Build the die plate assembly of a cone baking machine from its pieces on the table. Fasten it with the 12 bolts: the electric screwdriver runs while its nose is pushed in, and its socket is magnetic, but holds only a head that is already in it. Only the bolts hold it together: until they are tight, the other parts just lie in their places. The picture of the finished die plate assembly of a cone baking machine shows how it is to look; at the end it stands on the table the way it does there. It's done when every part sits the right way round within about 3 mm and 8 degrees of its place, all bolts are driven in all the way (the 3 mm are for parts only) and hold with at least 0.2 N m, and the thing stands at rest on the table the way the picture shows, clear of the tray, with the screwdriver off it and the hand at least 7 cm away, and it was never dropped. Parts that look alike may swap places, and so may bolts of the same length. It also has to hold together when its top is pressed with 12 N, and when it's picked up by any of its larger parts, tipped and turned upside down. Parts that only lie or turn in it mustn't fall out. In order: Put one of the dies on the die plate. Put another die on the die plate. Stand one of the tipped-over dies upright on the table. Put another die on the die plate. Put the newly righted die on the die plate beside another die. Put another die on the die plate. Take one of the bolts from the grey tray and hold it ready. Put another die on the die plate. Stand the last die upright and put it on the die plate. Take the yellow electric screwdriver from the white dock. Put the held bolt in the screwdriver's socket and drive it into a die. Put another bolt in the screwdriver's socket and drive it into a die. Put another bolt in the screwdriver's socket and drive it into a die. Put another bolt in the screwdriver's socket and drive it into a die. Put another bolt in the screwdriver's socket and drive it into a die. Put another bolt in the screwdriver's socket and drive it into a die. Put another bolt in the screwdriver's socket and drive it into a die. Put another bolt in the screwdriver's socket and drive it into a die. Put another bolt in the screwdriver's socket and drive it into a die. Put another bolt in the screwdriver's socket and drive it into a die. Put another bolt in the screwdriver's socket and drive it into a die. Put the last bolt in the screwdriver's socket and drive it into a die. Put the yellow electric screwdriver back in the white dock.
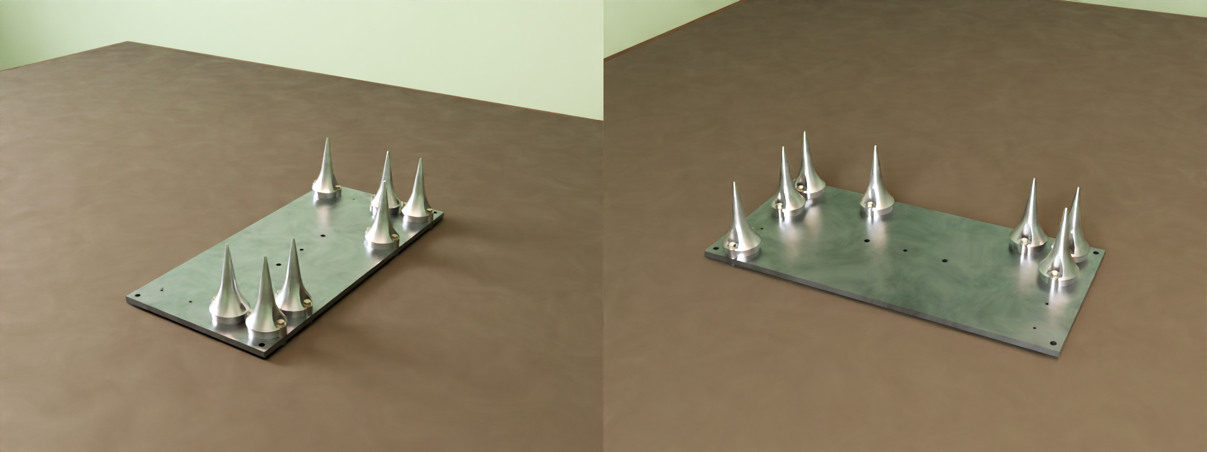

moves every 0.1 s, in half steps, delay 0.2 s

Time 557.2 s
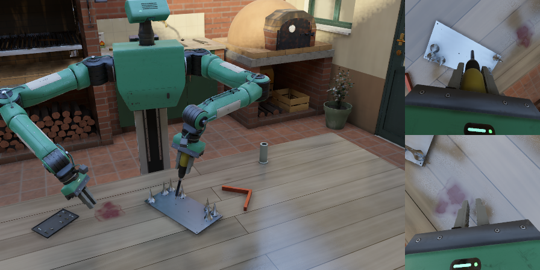C524 R391697528545589499482508402014e303611588 L482664538479598499411481542034e556605608

R395526480504522540500 L552542509501500483500
R396528479504522540500 L525546507
R410530482504518534500 L510542507
R431530487502512523500 L504530504
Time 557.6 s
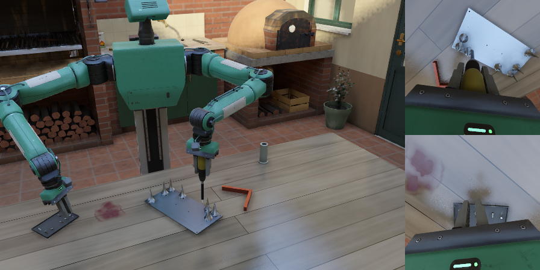C524 R367703523519598499465505407012e302608588 L498670539498600499409499542034e559603611

R462530494501506513500 L503514503
R486530499
R500520503
hold
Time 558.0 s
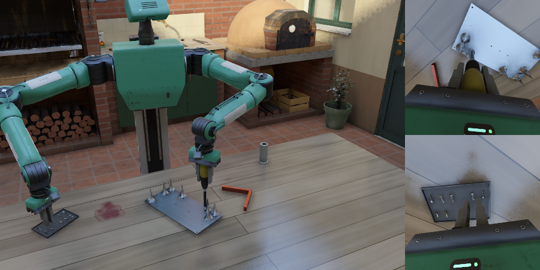C524 R352710520501600500455501411012e304609587 L499678540499600499409499542034e559607611

hold
hold
hold
hold
hold
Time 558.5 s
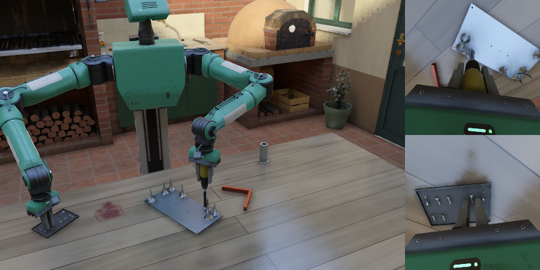C524 R352713520500600500455500411012e305610586 L499678540499600499409499542034e559607611

hold
hold
hold
hold
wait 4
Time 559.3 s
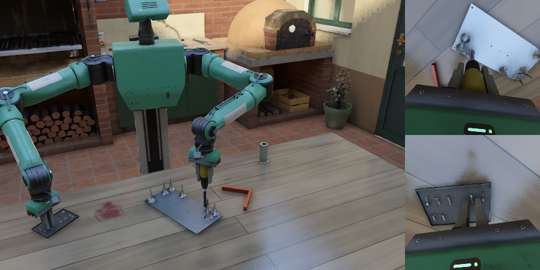C524 R352713520500600500455500411012e305610586 L499678540499600499409499542034e559607611

hold
hold
hold
hold
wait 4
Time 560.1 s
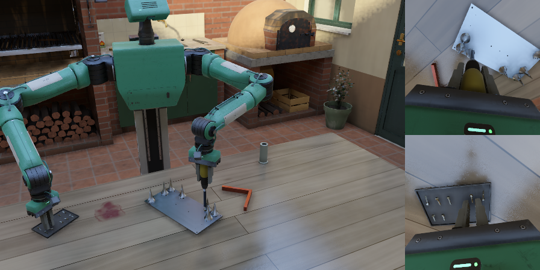C524 R352713520500600500455500411012e305610586 L499678540499600499409499542034e559607611

hold
hold
hold
hold
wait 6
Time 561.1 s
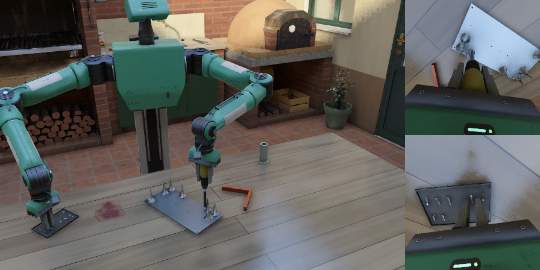C524 R352713520500600500455500411012e305610586 L499678540499600499409499542034e559607611

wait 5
R501500501 L503500503
R500502503 L504502504
R501504504
R501506504 L503500503
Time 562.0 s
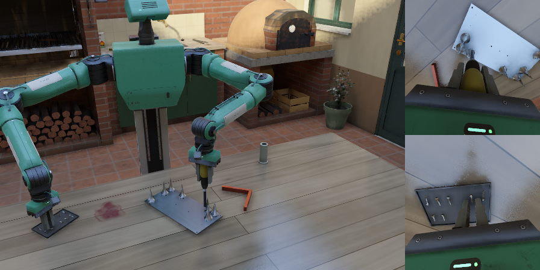C524 R351713520500600500455500411012e305611586 L499678540499600499409499542034e559607611

R501506501 L501500501
R501504501
R501502501 L499500501
R501502504 L500502503
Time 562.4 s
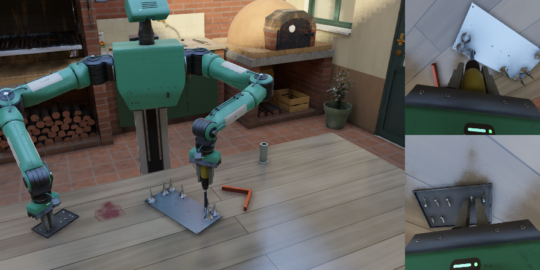C524 R351715520500600500455500411012e305611586 L500679540499600499409499542034e559607611

L500502503
L501504501
hold
hold
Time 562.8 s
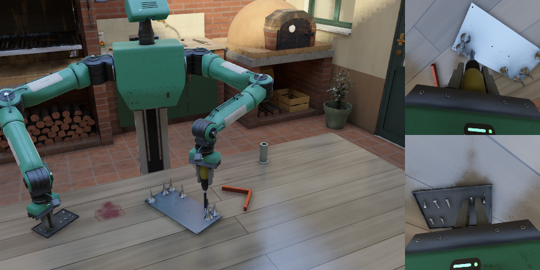C524 R352715520500600500455500411012e306612585 L499680540499600499409499542034e559608611

L501496504499500499500
hold
L501496501
hold
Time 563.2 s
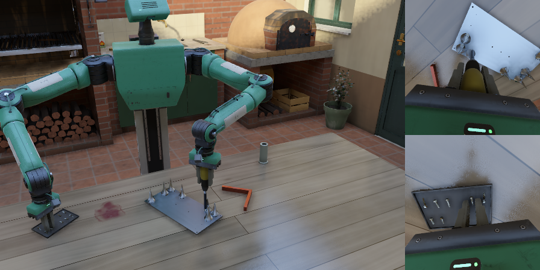C524 R352715520500600500455500411012e306612586 L500680540499600499409500542034e559608611

hold
R500502503500500500488 L501498501
L503502503
R501502504 L503506503
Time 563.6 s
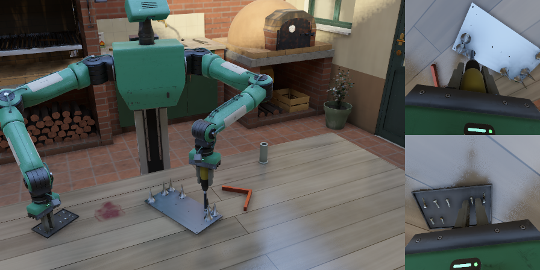C524 R352715520500600500455500411012e306612586 L500680540499600499409500542034e559608611

L501508501
L501506501
L501508501
L501512501
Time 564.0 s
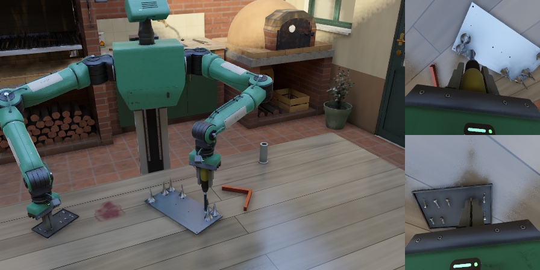C524 R352715520500600500455500411002e305612586 L500682540499600499409500542034e559609611

L504512502
L504510502
L504510502
hold
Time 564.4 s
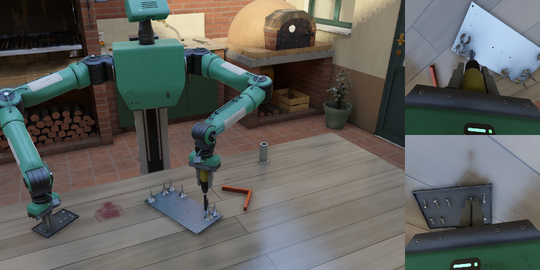C524 R352715520500600500455500411002e306612586 L499683540499600499410500543034e558609611

hold
hold
hold
hold
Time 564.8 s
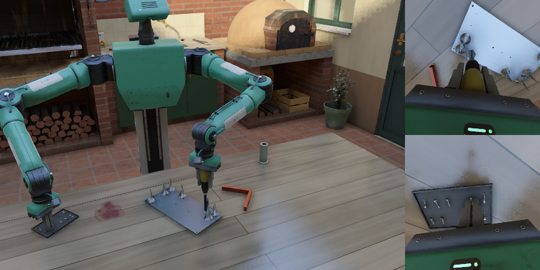C524 R352715520500600500455500411002e306612585 L500683540499600499410500543034e558610611

hold
hold
hold
R501498501
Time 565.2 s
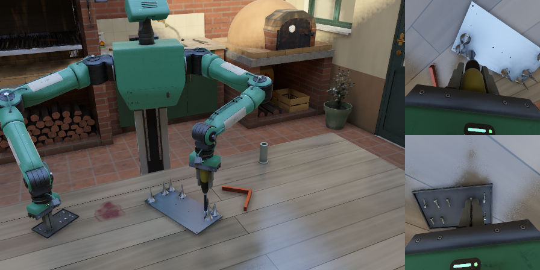C524 R352715520500600500455500411002e306612585 L500683540499600499409500543034e558610611

R506480503
R515460505500500497500
R541456509499494490500
R569462513498488480500
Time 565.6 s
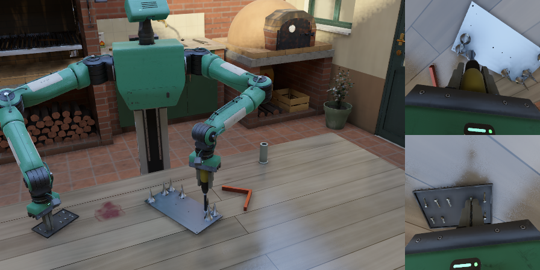C524 R352714520500600500455500411002e305611586 L500683540499600499409500543034e558610611

R590470518497484470500 L504508502
R603472520496480466500
R605474522496480466500e507506493 L504508502
R607476524496480466500
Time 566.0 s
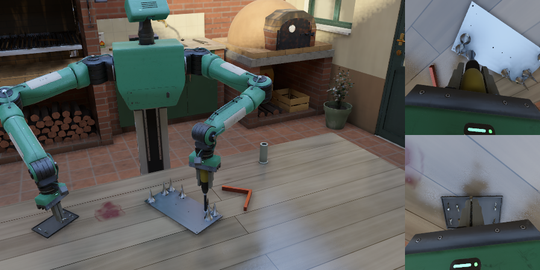C524 R365706522514599499462504408002e304610587 L500683540499600499410500543034e558610611

R605478522493482466500 L503508503
R604478521493484466500
R604478521490484466500
R604476521489484467500
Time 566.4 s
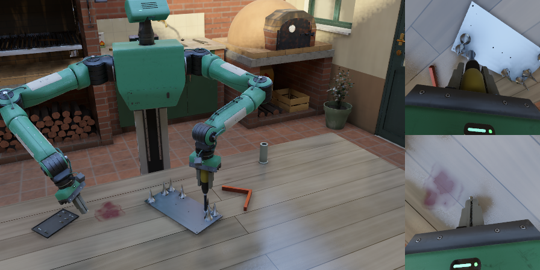C524 R388701527539592499478508403002e305612586 L500683540499600499409499542034e559610611

R601474521489484467500
R593476521490484468500
R573480517492488477500 L501508501
R551484510495494483500
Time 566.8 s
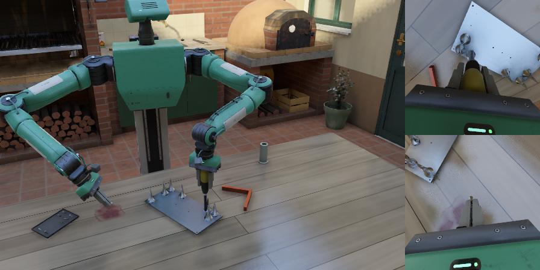C524 R411696531561579498492504400002e308618584 L500683540499600499409500542034e559610611

R528490507
R508498503
hold
R501498501500498500500
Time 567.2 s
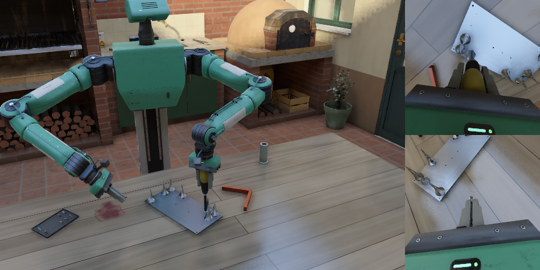C524 R423693533571571499498500400002e311622583 L499684540500600499409500542034e558610611

hold
hold
hold
hold
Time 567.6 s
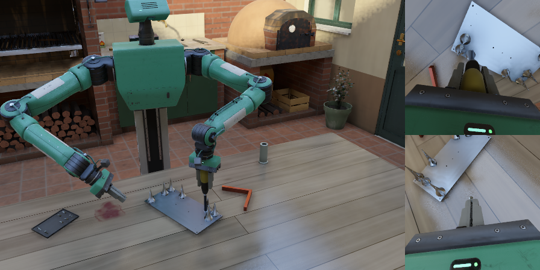C524 R423693533571570500499501400002e311622583 L500684540499600499409500542034e558610611

hold
L503508503
L503510503
hold
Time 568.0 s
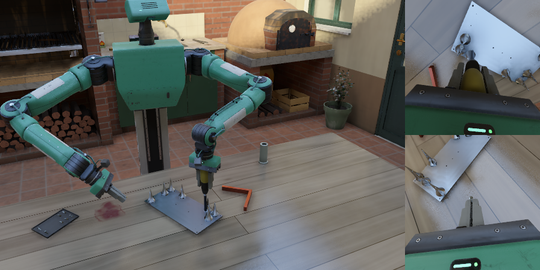C524 R423693533571570500499500400002e311622583 L500684540499600499409500543034e558610611

hold
L503508503
hold
L503508503
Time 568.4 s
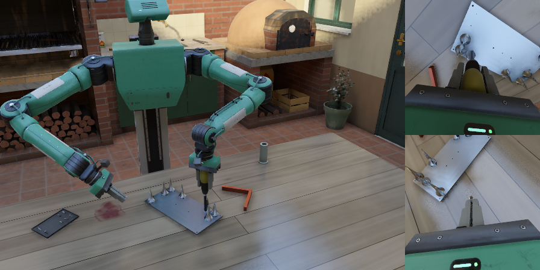C524 R423693533571570500499500400002e311622583 L499684540499600499409500543034e558610611

hold
hold
hold
hold
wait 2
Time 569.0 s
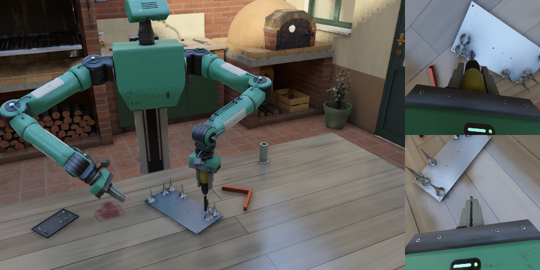C524 R423693533571570500499500400002e311622583 L499684540499600499409500542034e558611611

hold
hold
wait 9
L501496501
L501472501
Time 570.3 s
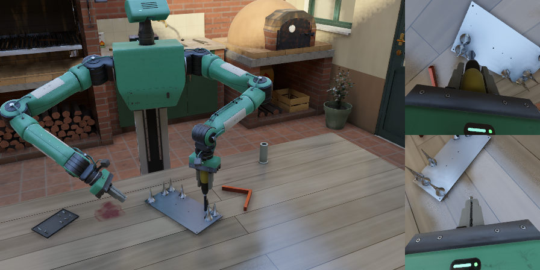C524 R423693533571570500499500400002e311622583 L499684540499600499409500542034e558611611

L496446501e500472497
R500496503 L484418504
L460420507500504508500
L426442506499514528500
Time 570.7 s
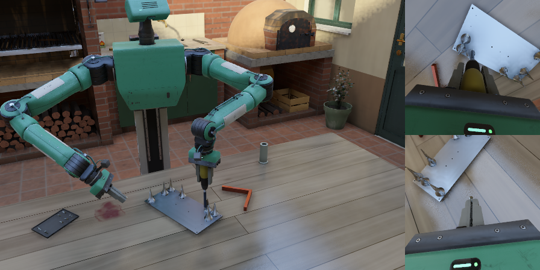C524 R423693533571571500499501400002e311622583 L499676539499600498409500542034e559607611

L402464503497520541500e488520492
L392478504497520544500
L387482504494520544500
L384486504493520542500e474546486
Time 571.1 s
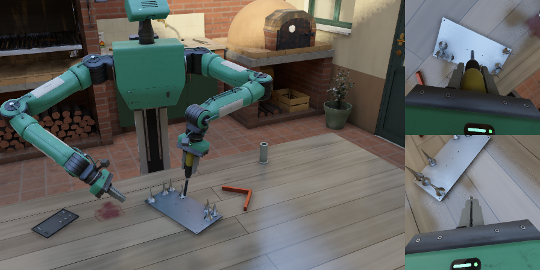C524 R423693533571570500499500400002e311622583 L481665540478597499417482552034e558606610

L385486505490518542500
L394486506490518542500
L412490505492514535500e469546493
L440504503
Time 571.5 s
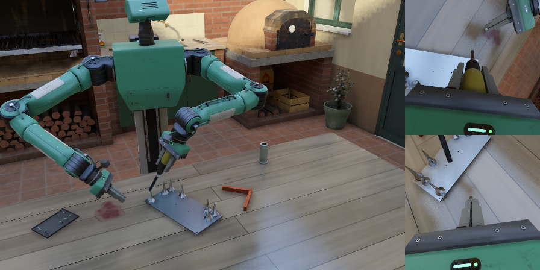C524 R423693533571571500499501400002e311622583 L456662541448586499434461564034e552615607

L466510504498502504500
L487508504
hold
hold
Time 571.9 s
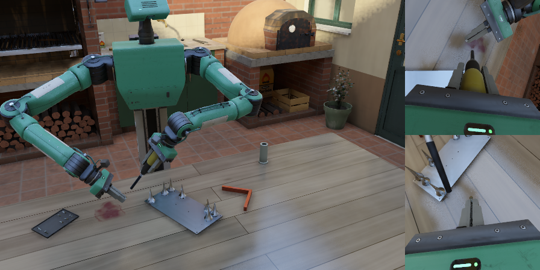C524 R423693533571570500499500400002e312622583 L445663542439579500442456569034e547622606

hold
hold
L500496503500500503500
hold
hold
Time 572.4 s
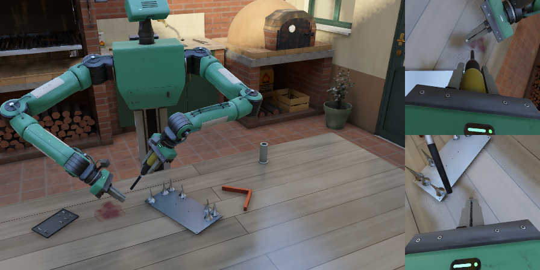C524 R423693533571570500499500400002e311622583 L445664541439579500442456569034e547622605

hold
hold
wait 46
L501498499503494500500
L500500489513484499500
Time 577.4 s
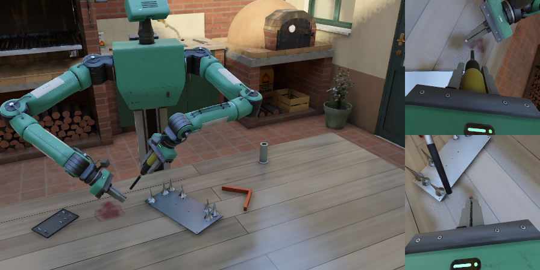C524 R423693533571570500499500400002e311622583 L445664541438579500443455568034e547622606

L498500477521474499500
L497500470525466501500
L498502474524464500500
L499500482521470499500e483490488
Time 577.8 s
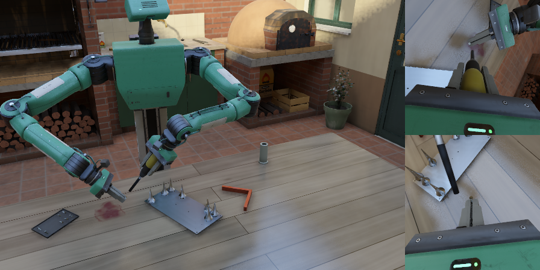C524 R423693533571571500499500400002e311622583 L444664537439579500433448554034e544622604

L499500487514480501500
L497502494506490500500
L496504498
hold
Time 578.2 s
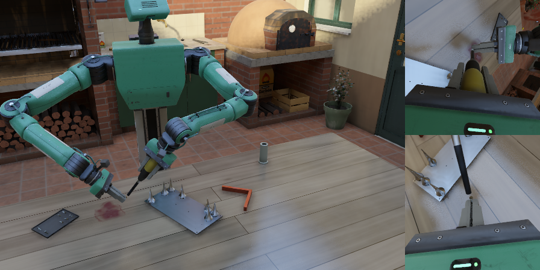C524 R423693533571570500499500400002e312622583 L443665533439579499425442532034e541621602

hold
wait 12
L500498503
L498500504
L498500504
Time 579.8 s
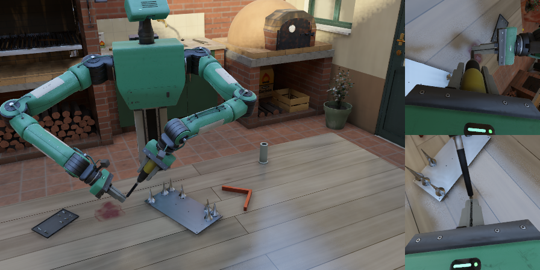C524 R423693533571570500499501400002e312622583 L443666533439579499425442532034e540621602

L500500503
L499500501
L499500501501498501500
L500500503506492500500
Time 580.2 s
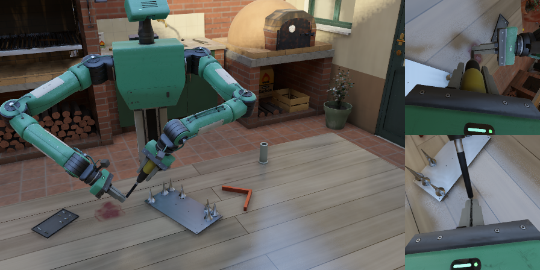C524 R423693533571570500499500400002e312622583 L442667533439579499425442532034e540621602

L500498503506492500500
L501498501494506500500
L501498501486518499500
L503496503493508501500
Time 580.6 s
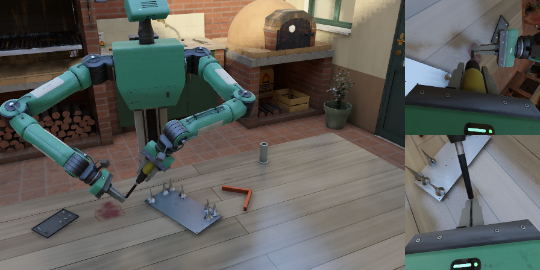C524 R422693533571571500499501400002e312622583 L442667533439579499424441527034e539622601

L503494503503494500500
L503494503506492500500
hold
R500498503
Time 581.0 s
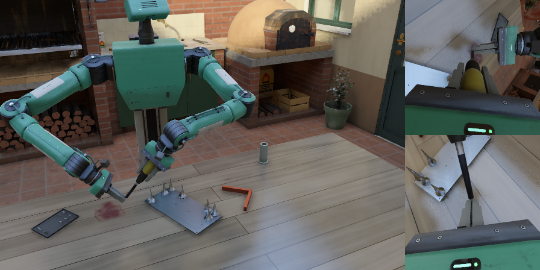C524 R423693533571570500499500400001e312622583 L442667533439579499425443533034e539622601

hold
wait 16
R500498503499500501514
R500498503499500501512
hold
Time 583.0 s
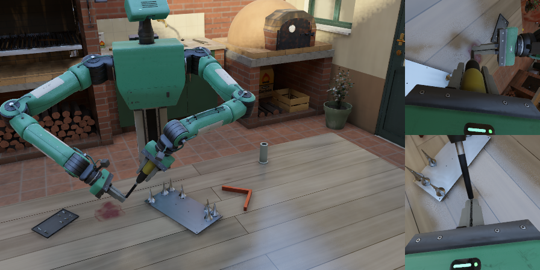C524 R423693533571570500499500400002e311622583 L442667533439579500425442531034e539622601

R503498503
hold
hold
hold
R499494501 L503494503
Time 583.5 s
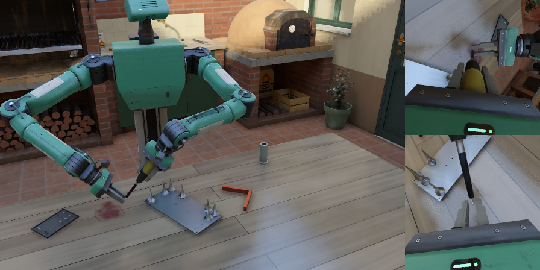C524 R423693533571571499499500400014e311622583 L442667532439579499425442531034e539622601

R496490501 L506492503
R493488504 L518482505
R491488505 L537472507
R479488503 L562476514499500490500e535472511
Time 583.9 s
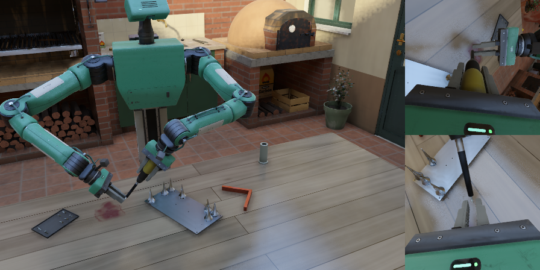C524 R421692533571571499499500400014e310621584 L443665533439579499425442531034e541621602

R460490501 L583488519500500476500
R434504499502504514500 L595496524500500467500
R411520498507510534500 L601500529501500466500
R398530496508514544500 L608502528501500466500e542458521
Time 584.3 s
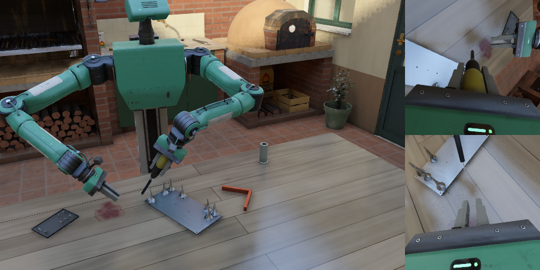C524 R414691533570572499498500400014e307620586 L457663535449586499418452531034e548616604

R393534496508514544500e490468501 L614504528500500465500
R388534494508512544500 L614502528500500465500
R389532491507512546503 L611500528500500465500
R388532494504514545500 L602508525500500465500
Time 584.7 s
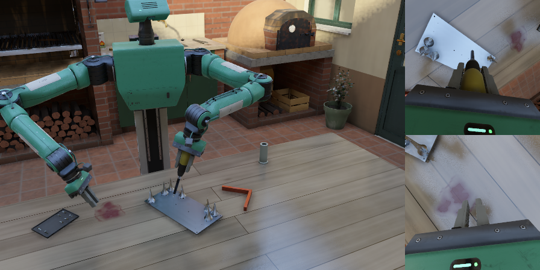C524 R392698532544590499488505401014e302613589 L481664541473596498408475531034e558607610

R387530496502516547495 L595518521501500466500e518480516
R398532496503514541500 L567534514501500477500
R417534495503510533500 L531550507
R448538499502506520500 L510552502
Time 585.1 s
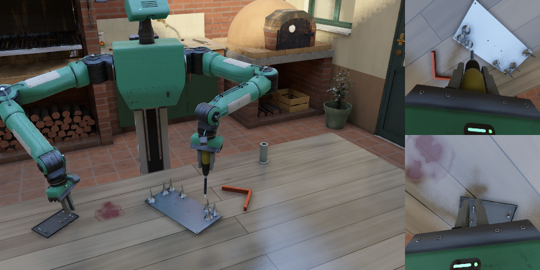C524 R367705530512599499476502403012e301609590 L502667545497600498405498531034e565601616

R482534501500502508500 L501538499
R498522504 L499520501
R503506503
hold
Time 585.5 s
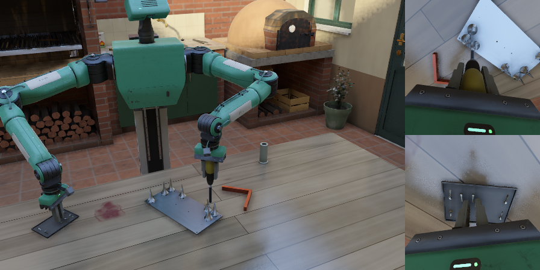C524 R358713530500600500472501404012e302610589 L504677545499600499405500531034e565605616

hold
hold
hold
hold
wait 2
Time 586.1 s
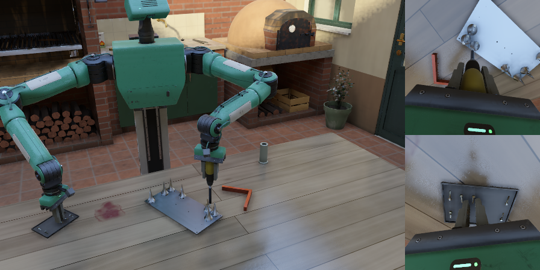C524 R358713530500600500473500404012e303610588 L504678545499600498405500531034e565606616

hold
hold
hold
hold
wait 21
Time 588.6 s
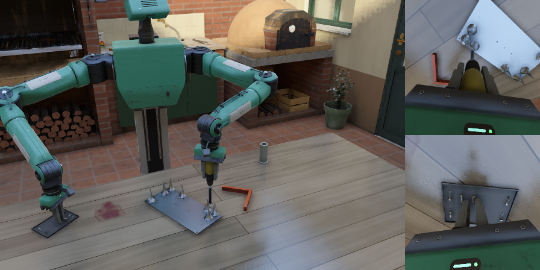C524 R358713530500600500473500404012e303610588 L504678545499600498405500531034e565606616

hold
hold
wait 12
R500498503500508500500 L500500503
R497498503500522500500 L500502500
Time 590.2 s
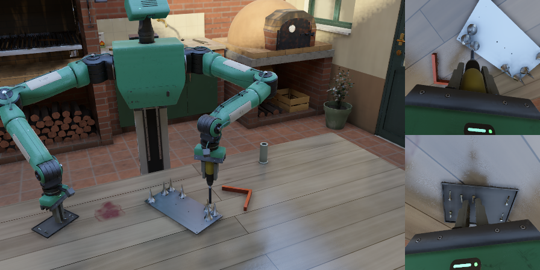C524 R358713530500600500473500404012e303610588 L504678545499600498405500531034e565606616

R497500503500522500500
R499504501 L501498501
R501506501 L501500504
R503504503
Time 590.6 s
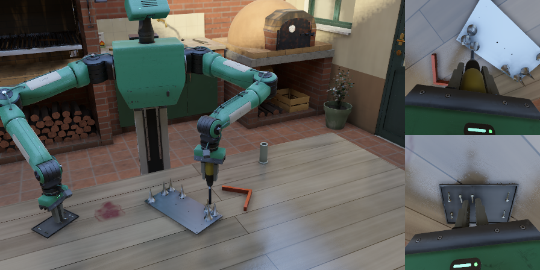C524 R358713530500600500462500408012e302611589 L504678544499600499405500531034e564606616

R501502501 L501500501
R501502501 L501502501
R501502501 L500504503
L500504503
